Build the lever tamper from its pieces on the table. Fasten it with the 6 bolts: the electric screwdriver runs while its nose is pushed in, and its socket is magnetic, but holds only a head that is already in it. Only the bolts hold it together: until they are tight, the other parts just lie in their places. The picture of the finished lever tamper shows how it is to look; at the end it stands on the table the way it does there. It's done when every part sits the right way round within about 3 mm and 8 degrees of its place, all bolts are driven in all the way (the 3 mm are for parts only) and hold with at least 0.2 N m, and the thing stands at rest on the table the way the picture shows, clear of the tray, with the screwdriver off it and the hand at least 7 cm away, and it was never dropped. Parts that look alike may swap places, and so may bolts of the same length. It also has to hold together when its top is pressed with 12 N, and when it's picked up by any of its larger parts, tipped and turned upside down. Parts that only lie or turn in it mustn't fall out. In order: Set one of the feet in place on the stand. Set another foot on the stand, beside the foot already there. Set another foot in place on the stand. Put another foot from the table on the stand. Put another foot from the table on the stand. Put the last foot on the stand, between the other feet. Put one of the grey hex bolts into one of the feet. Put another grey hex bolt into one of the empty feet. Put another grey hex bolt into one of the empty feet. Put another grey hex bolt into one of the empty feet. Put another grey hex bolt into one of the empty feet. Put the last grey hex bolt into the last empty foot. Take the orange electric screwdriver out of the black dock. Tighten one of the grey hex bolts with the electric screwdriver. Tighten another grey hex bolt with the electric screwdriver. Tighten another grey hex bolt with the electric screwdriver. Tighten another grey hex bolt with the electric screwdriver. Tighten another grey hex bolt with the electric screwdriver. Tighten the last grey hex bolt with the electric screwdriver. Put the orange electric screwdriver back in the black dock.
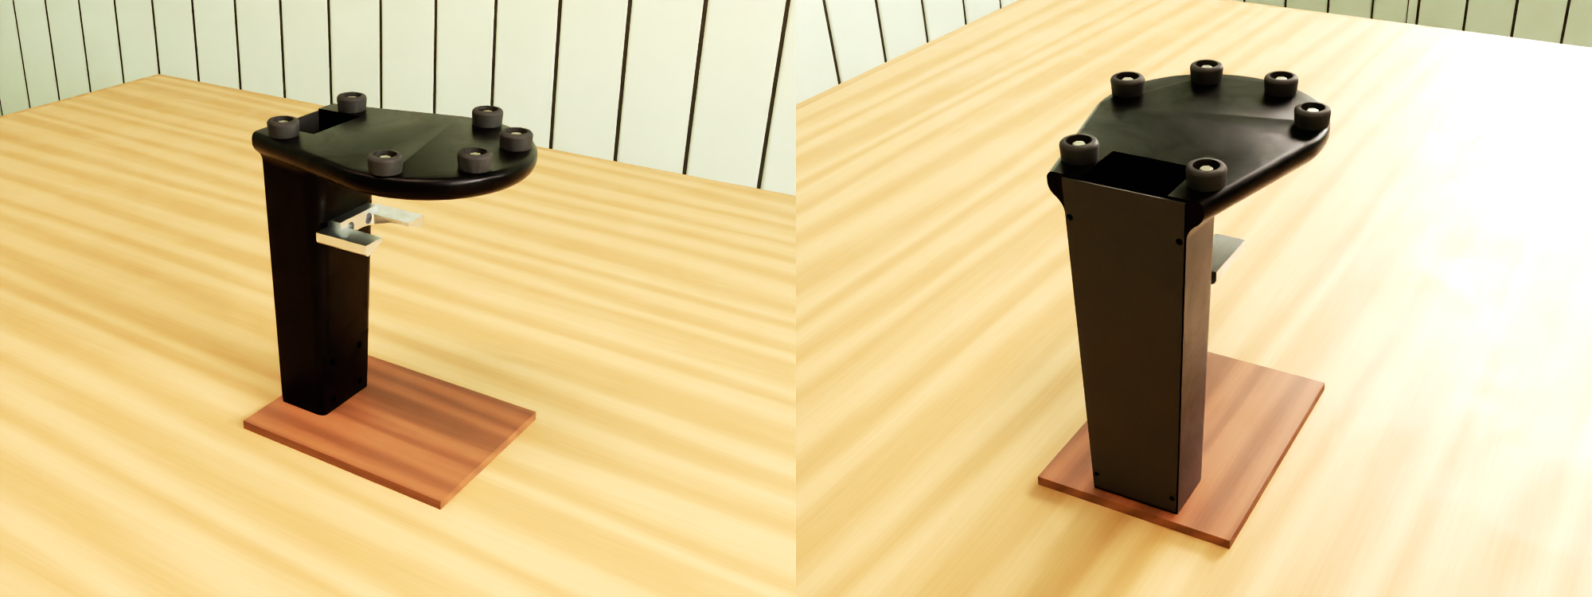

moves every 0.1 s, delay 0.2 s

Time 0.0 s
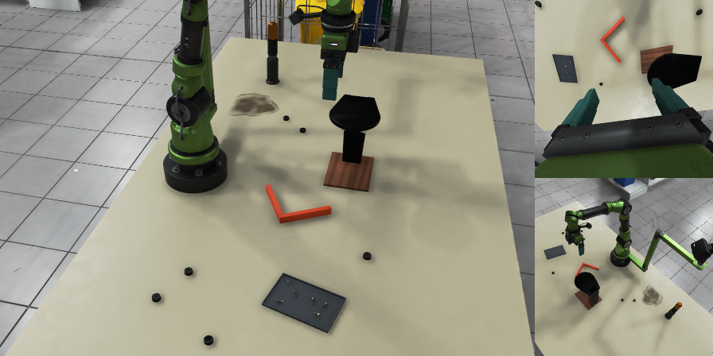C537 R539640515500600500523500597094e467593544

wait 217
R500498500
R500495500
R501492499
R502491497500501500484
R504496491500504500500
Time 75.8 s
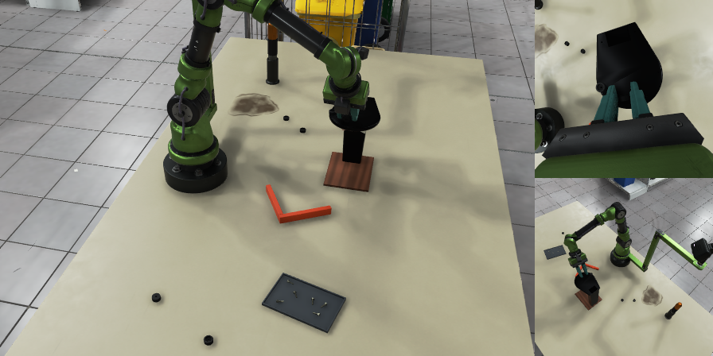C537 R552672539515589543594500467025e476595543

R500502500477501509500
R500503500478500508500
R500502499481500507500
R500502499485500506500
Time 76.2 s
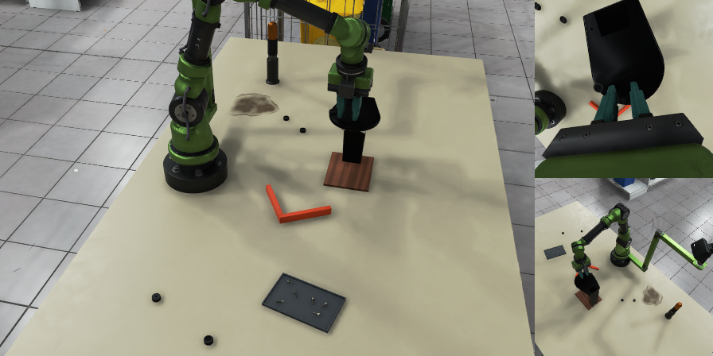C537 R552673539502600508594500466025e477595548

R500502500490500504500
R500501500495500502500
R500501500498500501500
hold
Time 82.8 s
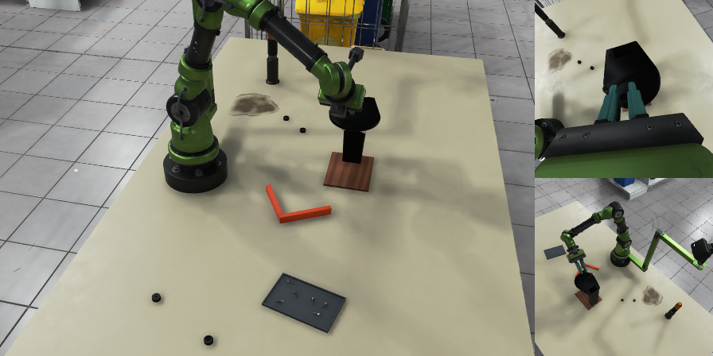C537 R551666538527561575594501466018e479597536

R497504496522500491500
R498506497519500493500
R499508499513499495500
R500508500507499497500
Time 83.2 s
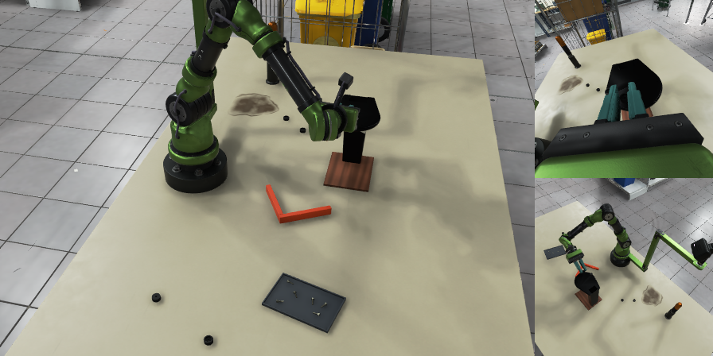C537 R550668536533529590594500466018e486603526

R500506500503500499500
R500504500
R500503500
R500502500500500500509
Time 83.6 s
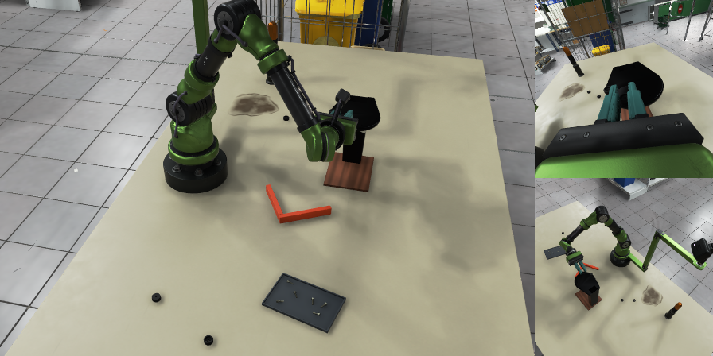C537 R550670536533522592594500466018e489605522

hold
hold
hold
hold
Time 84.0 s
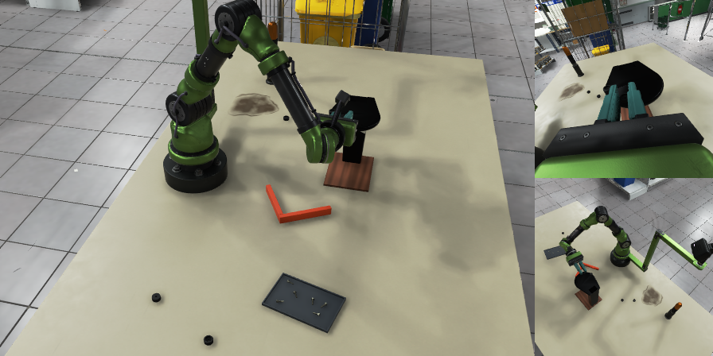C537 R550671536533522592594500466027e489605522

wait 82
R500499500
R500497500
R499493499
R497489498
R491487491499500501500
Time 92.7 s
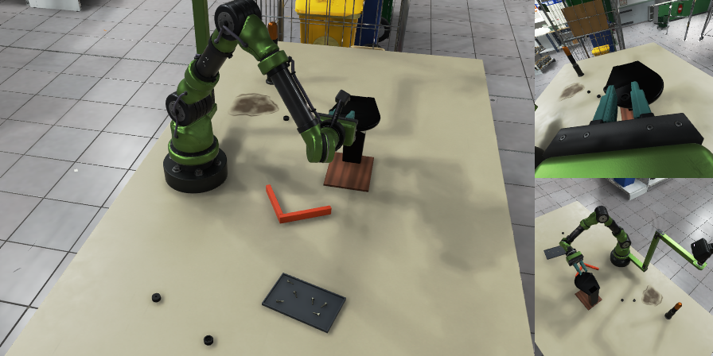C537 R550670536533522592594500466027e488605523

R481487482497500501500
R472492475495500502505
R466499473492500503500
R465505473490500504504
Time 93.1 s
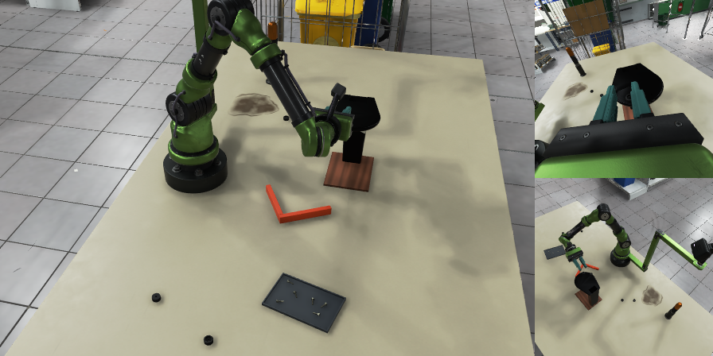C537 R544665531533525591594500466027e482602523

R465509473489500504500
R465512472488500505505
R465514471488500505500
R466515470488500505503
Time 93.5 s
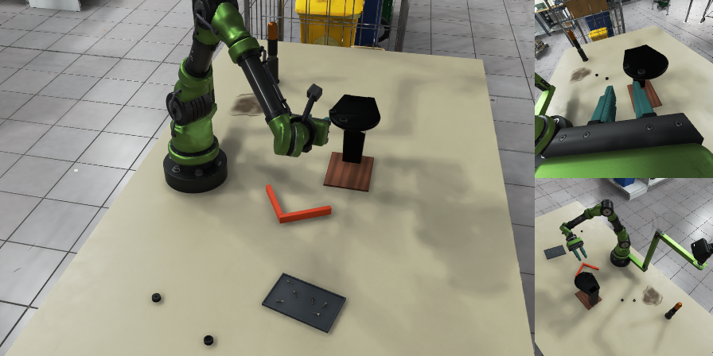C537 R529667518532540586594500465031e475599523

R466516470487500505500
R466517470487500505500
R465517469487499505500
R465517469487499506500
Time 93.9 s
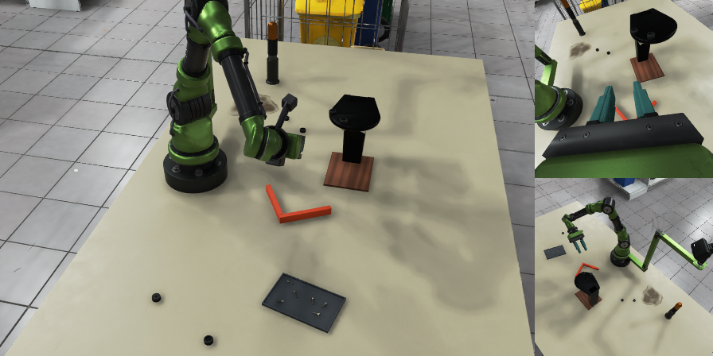C537 R514674505529558576594500465034e472599522

R465516470487499506500
R465517470487499505505
R465519470487499505500
R466520471487499505500
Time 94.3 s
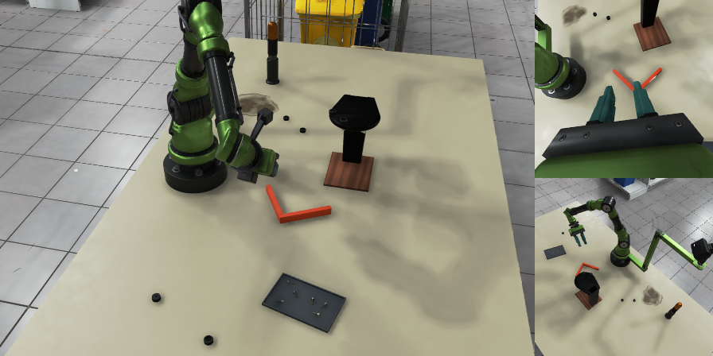C537 R499681491523574564594500466034e470599520

R467519471487499505500
R468519470487499505497
R467519468487499505500
R467519468488499505500
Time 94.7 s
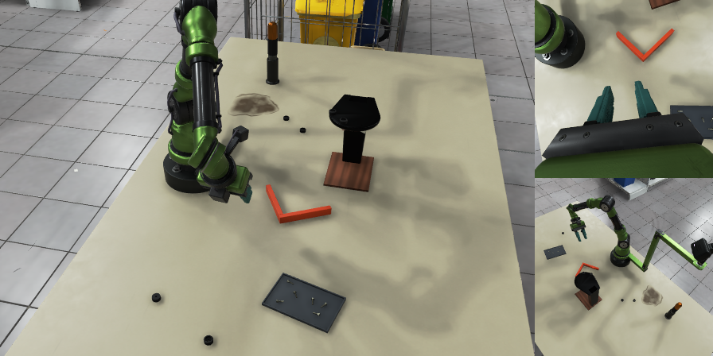C537 R484689478517586549594500467039e469601517

R467519469488499504507
R468519470487499504500
R468520470487499504500
R469521470488499504500e505509486
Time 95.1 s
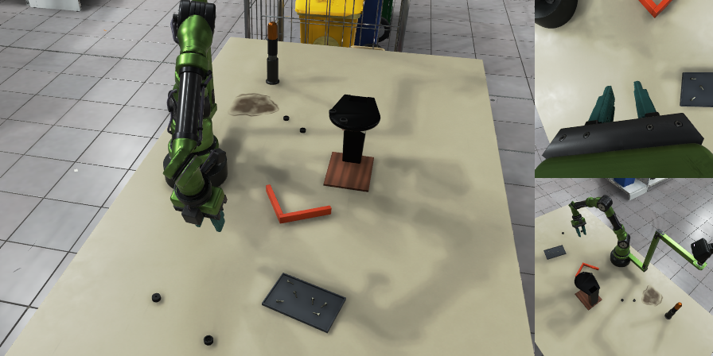C537 R470698464511594532595500469036e468603511

R469523472488499504500
R472523475488499504500e506511486
R474522478489499504500
R480520482491499503500e503510488
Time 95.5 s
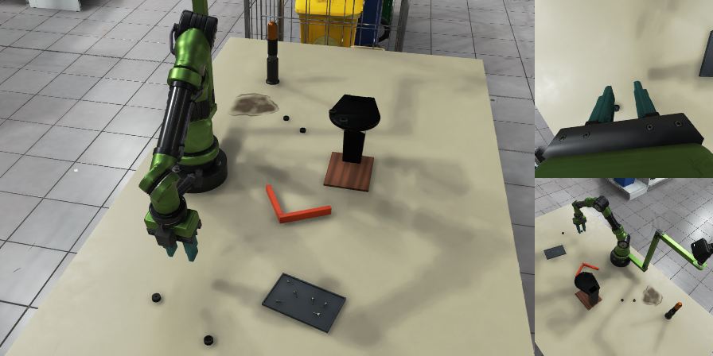C537 R456707452505599515595500470036e470608505

R484518486493500502500e504510488
R489514490495500502500
R492509493496500501500
R496505496
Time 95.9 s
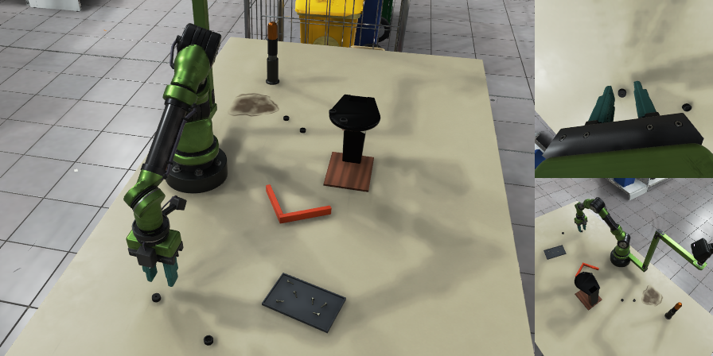C537 R448716444501600503596500471036e471612499

hold
hold
hold
hold
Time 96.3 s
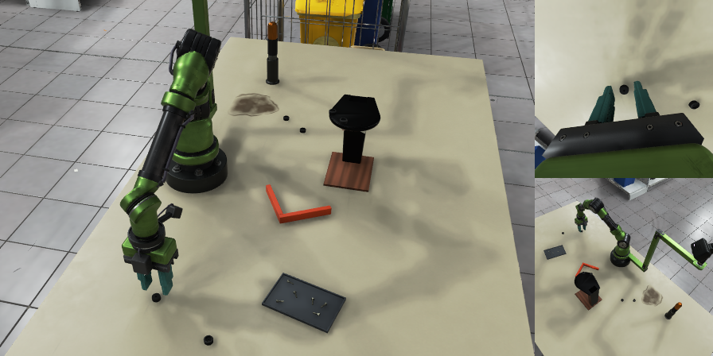C537 R446718443500600500596500471036e471613499

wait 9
R500501500500500501503
R499502500
R499504500500500500497e503503498
R499506500500500500497
R500508500
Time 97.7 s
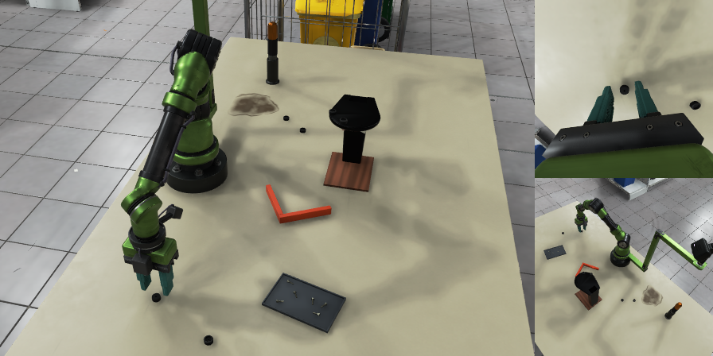C537 R446718442500600500596501471039e471613498

R500509499500500500497e503506495
R500509499500500500497
R500508499
R499505500
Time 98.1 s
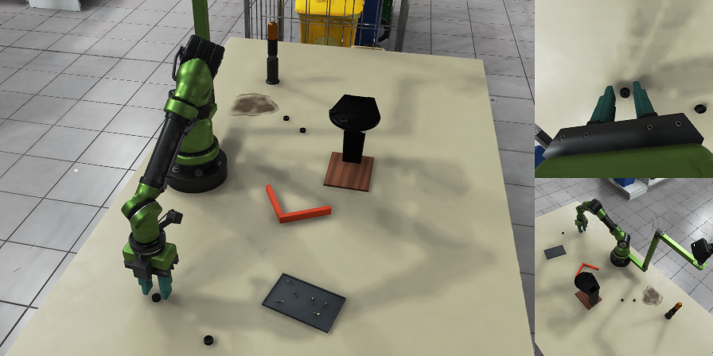C537 R446722442499600501596501471031e472616496

R500503500
hold
hold
R500500500500499500497
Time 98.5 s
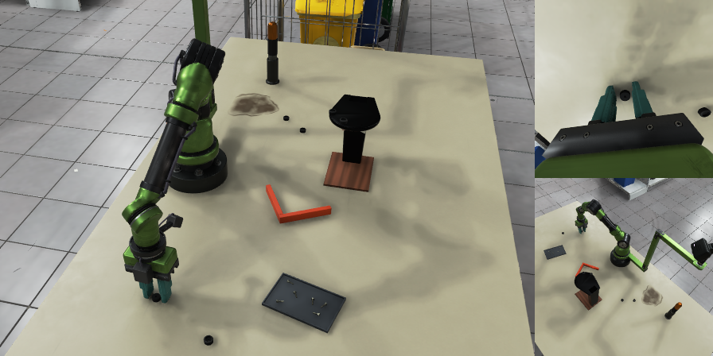C537 R446724442499600501596501471030e472616495

hold
hold
R500500500500501500497
hold
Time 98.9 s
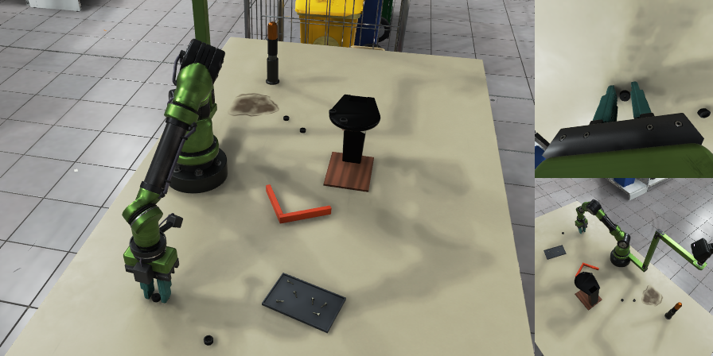C537 R446724442499600501596501472027e472616495

R500500500500500500497
hold
R500500500500500500497
hold
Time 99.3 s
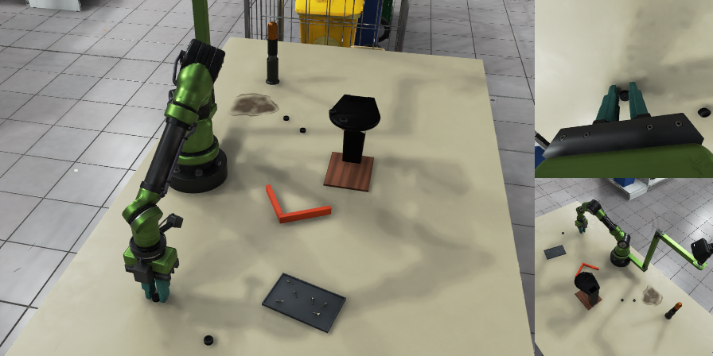C537 R446724442499600500596501471021e472616495

R500500500500500500497
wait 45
R500499500
R500497500
R502493501
R504488502501500499500
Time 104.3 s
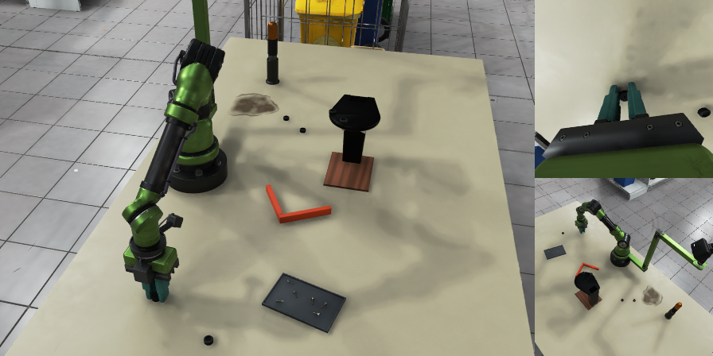C537 R446723442499600500596501471018e472616496

R509484506503500498500
R516482512506501498500
R523480519510502497500
R529478522512502496500
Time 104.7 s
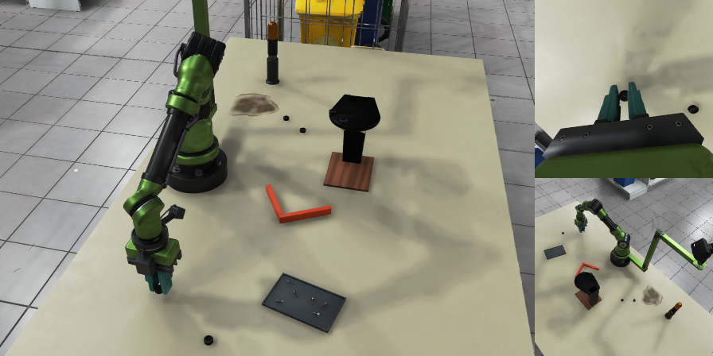C537 R450717445502600505596500471018e473613499

R533476524512503496500
R534477526513503496500
R534478527513502495500
R534479527513502495500
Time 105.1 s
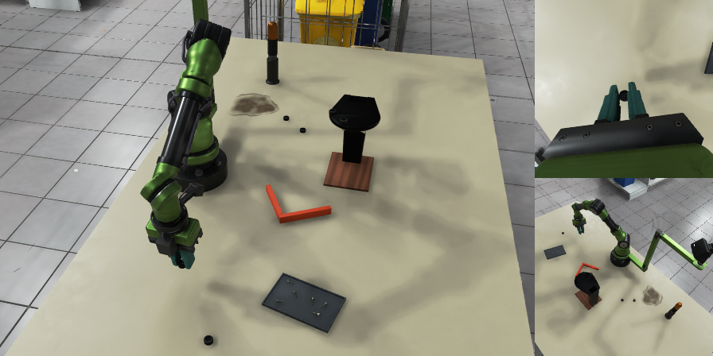C537 R463707456507597523594500467018e476609506

R534480527513503495500
R535480525513503495500
R536480525513502495500
R537480527513501494500
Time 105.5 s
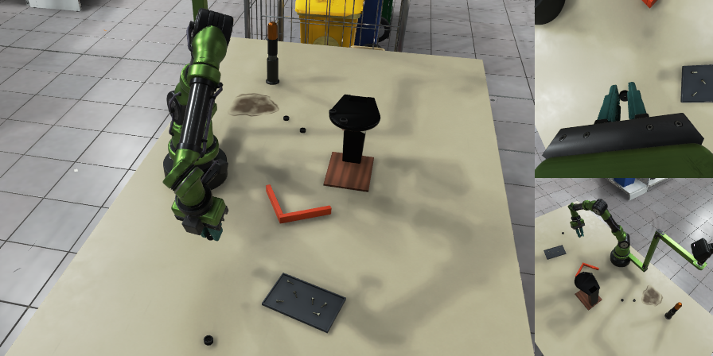C537 R478698467515591540593501463018e477606511

R536479527512502494500
R536478526512502494500
R535478525513501495500
R535479525513501495500
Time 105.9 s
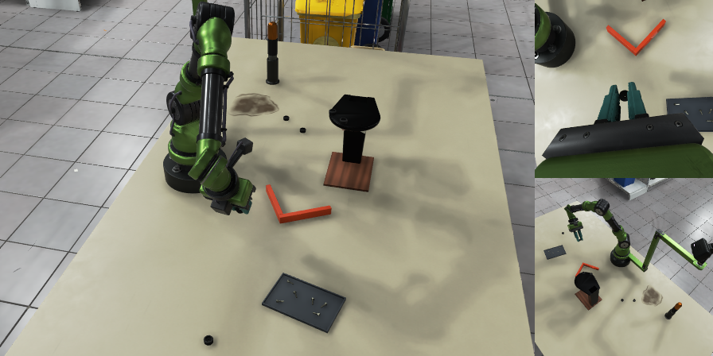C537 R493689479523580555592500461018e477604515

R535480525512501494500
R534481524512501494500
R534482525512501494500
R535481525512500494500
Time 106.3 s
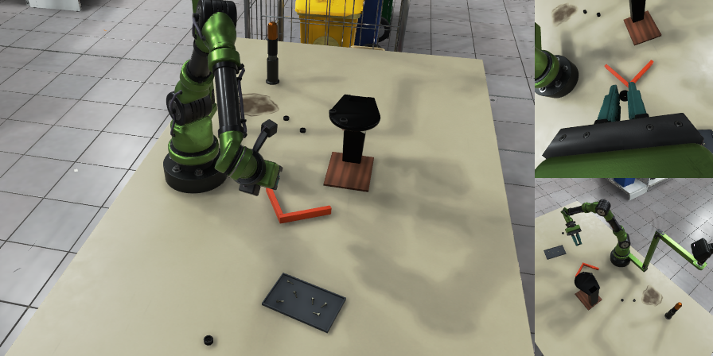C537 R508680490529567568592501460018e478603517

R534481526513500494500
R534482526513499494500
R535482527512499494500
R536482527512499494500
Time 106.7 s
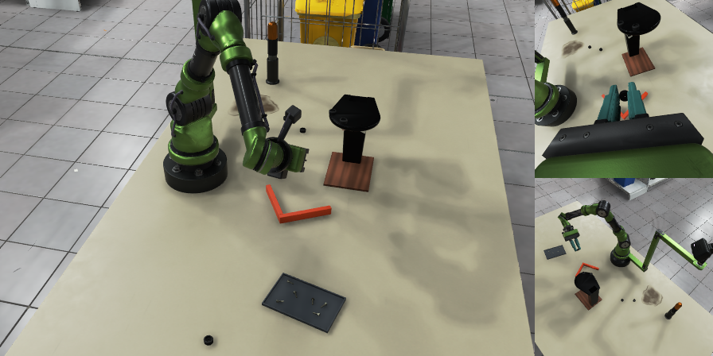C537 R523672502534550580592501460018e481603519

R536483527513498495500
R536485527513497495500
R535487528512497495500
R534490530512497495500
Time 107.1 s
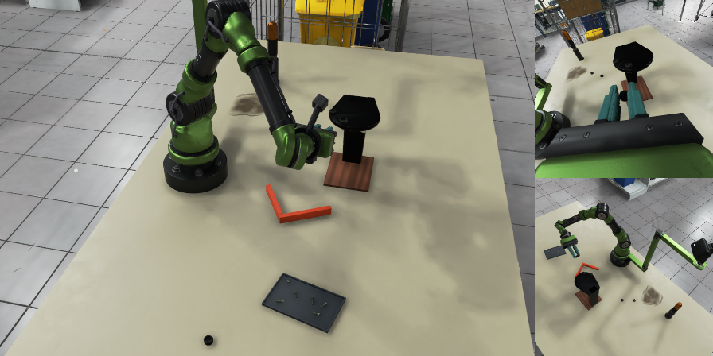C537 R539664514534532588593501464018e485605520

R533494531512497495500
R532499531511497496500
R531503530510496496500e524513505
R529507528508496497500
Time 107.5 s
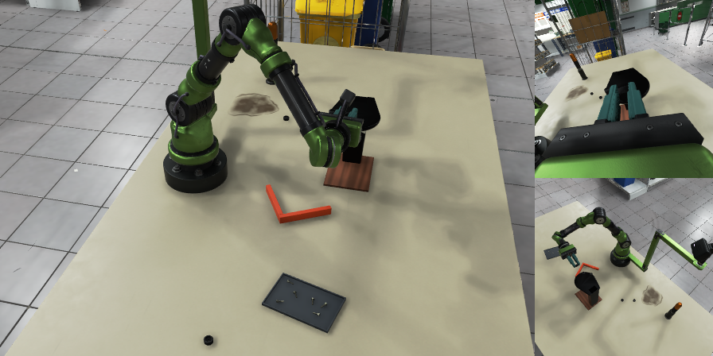C537 R553662528531513594595501469018e493609521

R525510523506497498500
R519510518505498498500
R514508513504499499500
R510505508502499499500
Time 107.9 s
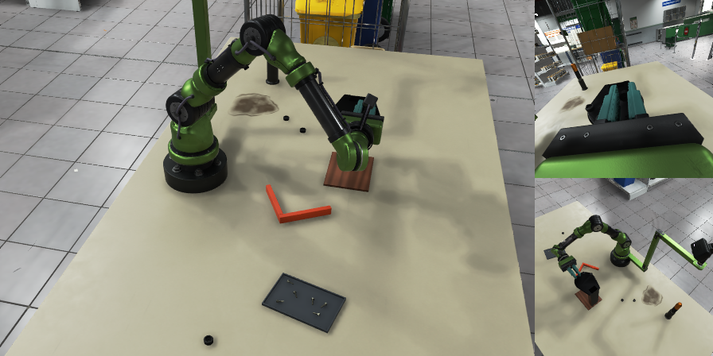C537 R564665538526502597597500474018e503615522

R506502504
hold
R500500500
hold
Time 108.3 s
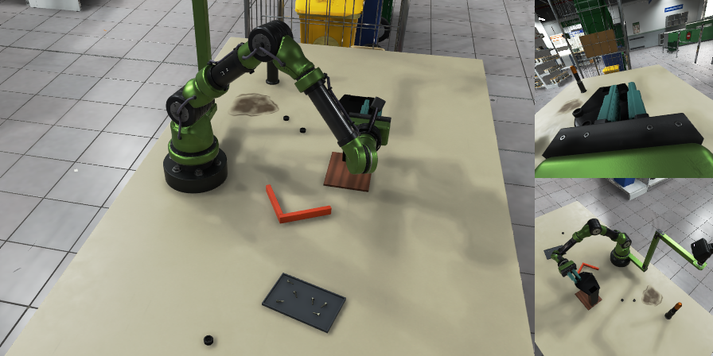C537 R567666541525500597597500475018e505617522

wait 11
R500501500
R500503500
R501505500
R501507500
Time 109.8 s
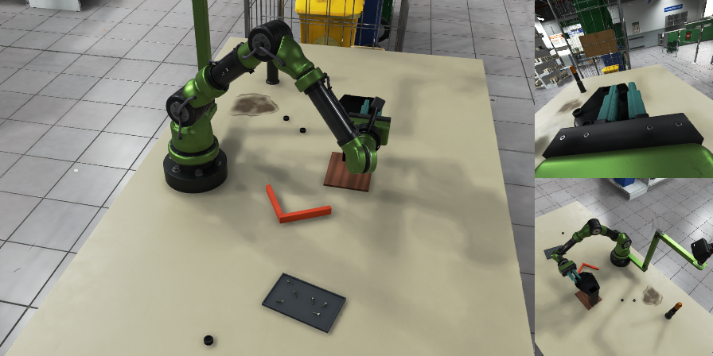C537 R567667541525500597597500475018e505617522

R501507500
R500507499
R500505499
R500503500500500500506
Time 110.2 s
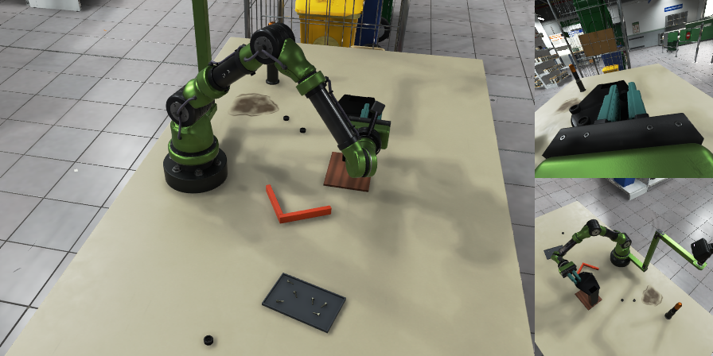C537 R567670541525500597597500475018e507619522

hold
hold
hold
R500501500
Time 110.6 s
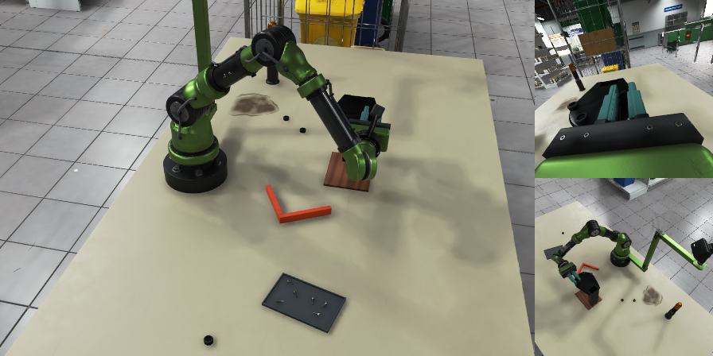C537 R567671541525500597597500475019e507619521

hold
hold
hold
hold
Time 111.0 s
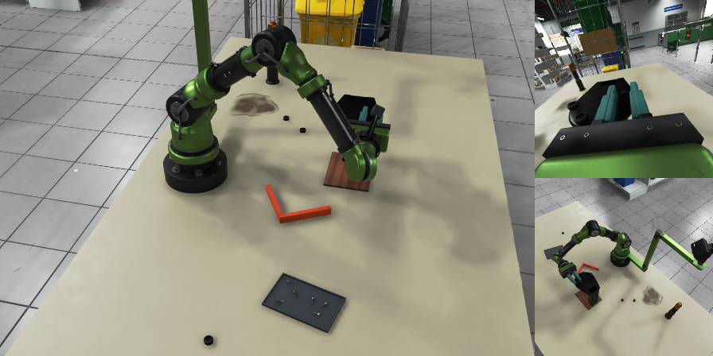C537 R567671541525500597597500475024e507619521

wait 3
R500500500499500501500
R500499501496500501500
R500499501492500502500
R500500502487500504500
R500501502482500505500
R500501503477500506500
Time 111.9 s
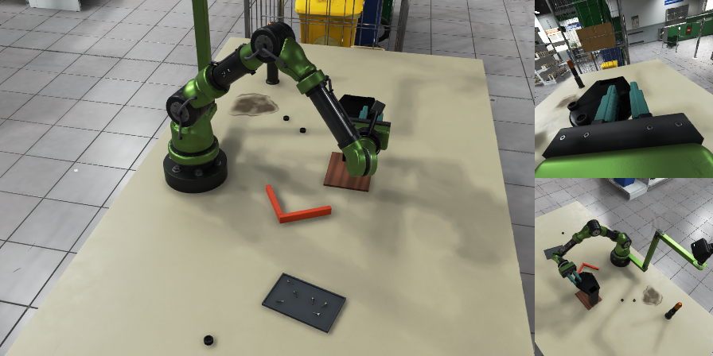C537 R567671541525509596597500475024e506616526

R501500502475500507500
R501500502474500508500
R501501501474500508500
R501501502474500507500
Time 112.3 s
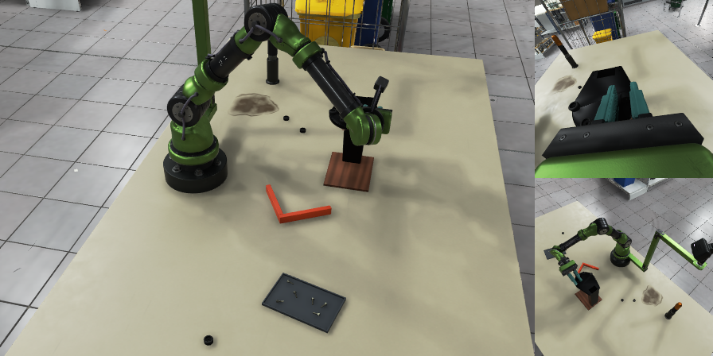C537 R567671542522544587597500475024e501608537

R501501502474500507500
R501502501474500507500e491493526
R500502500475500507500
R500502501475500507500
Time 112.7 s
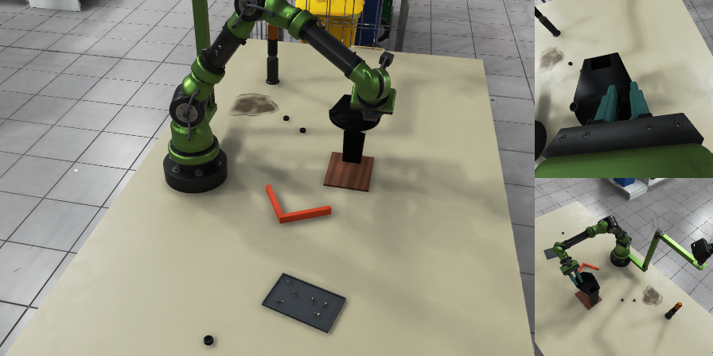C537 R568672543516576563597501475024e496604548

R500502501474500507500
R500502500474500507500
R500503499475500507500
R500503499477500507500
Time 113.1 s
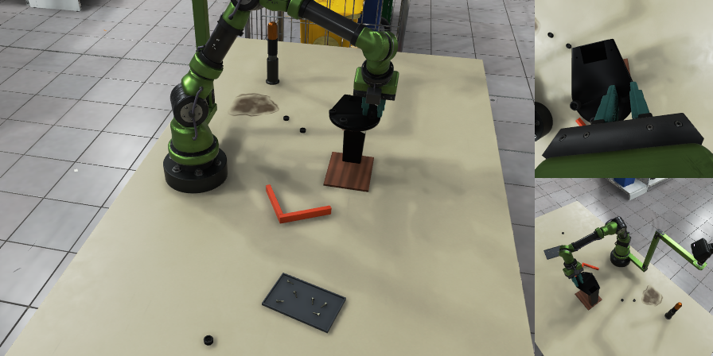C537 R568672543507595529597500475024e493603558

R499502500480500506500
R499502500484500504500
R500502499488500503500
R500502499492500502500
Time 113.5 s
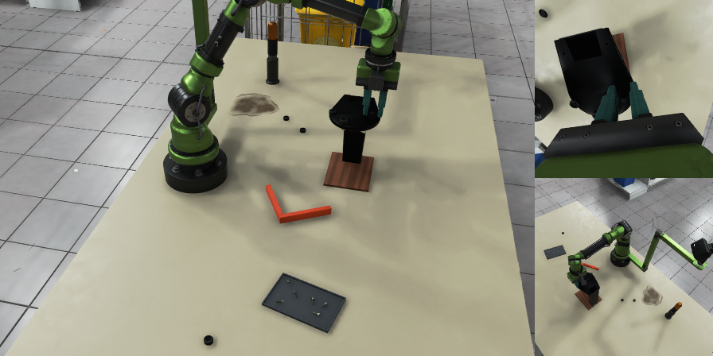C537 R568673543499600497597500475024e494605566

R499501500496500501500
hold
R500500500
hold
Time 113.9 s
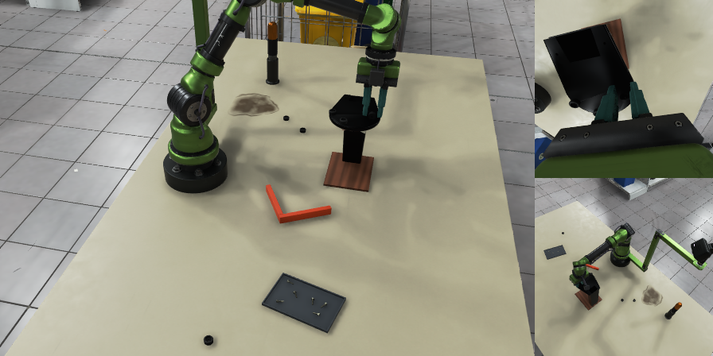C537 R568674542497599486597500475024e494606568

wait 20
R500500500500500500497
hold
hold
R500500500500500500497
hold
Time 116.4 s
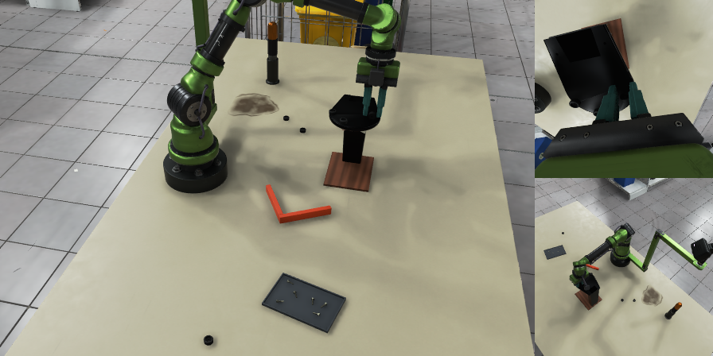C537 R568674542497599486597500475021e494606568

R500500500500500500497
hold
hold
hold
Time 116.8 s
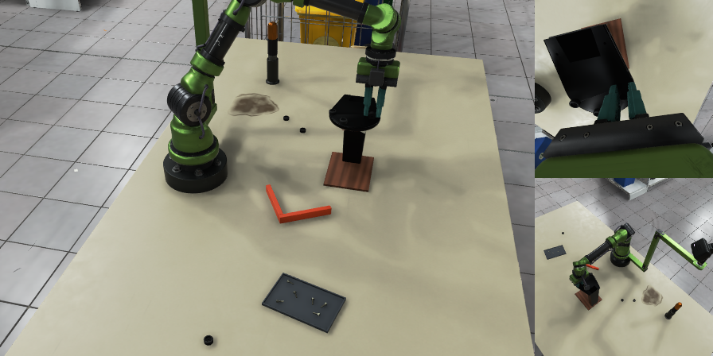C537 R568674542497599486597500475018e494606568

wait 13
R500499501502500500500
R500497501505500499500
R500494501511500497500
R500492501517500495500
R501491500521500494500
R501490500525500493500
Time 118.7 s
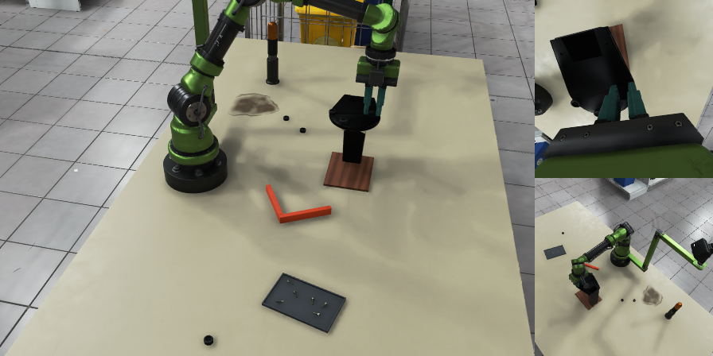C537 R568672543499600498597500475018e493604563

R501491499527500493500
R502493499526500493500
R502495499526500493500
R502496499527500492500
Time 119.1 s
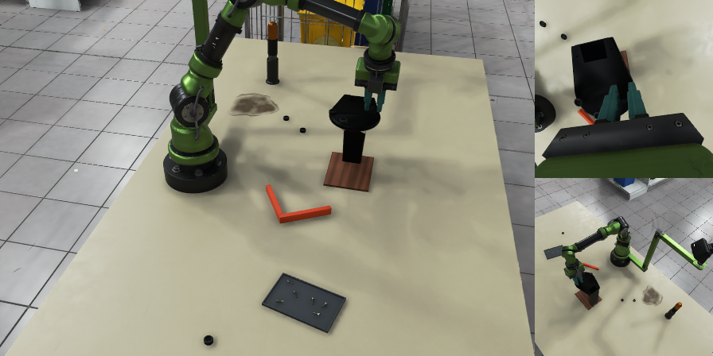C537 R568668542509593535597501475018e493603553

R502497499527500492500
R502498498526500493500
R502501498526500493500
R501502497526500493500e516515478
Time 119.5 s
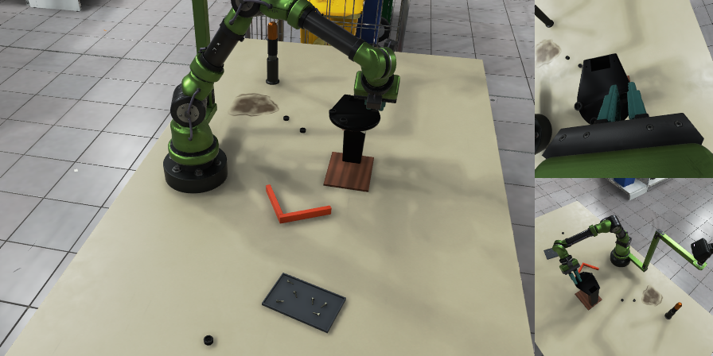C537 R569667542518570569597500475018e497605543

R501503497525500493500
R501505497523500493500
R500506498517500495500
R500507499511500497500
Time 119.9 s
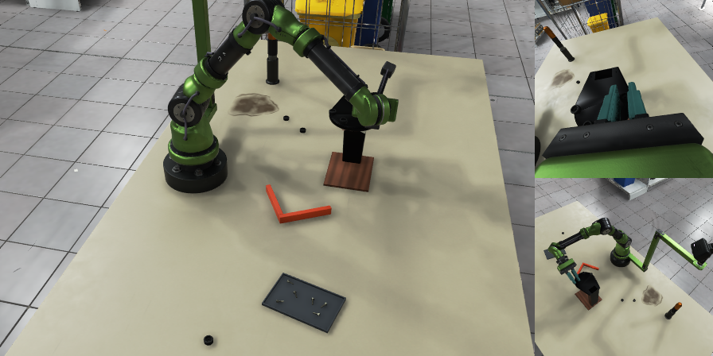C537 R570668541523537590597500475018e504612533

R500506500507500498500
R500505500
R500503501
R501502501499500500509
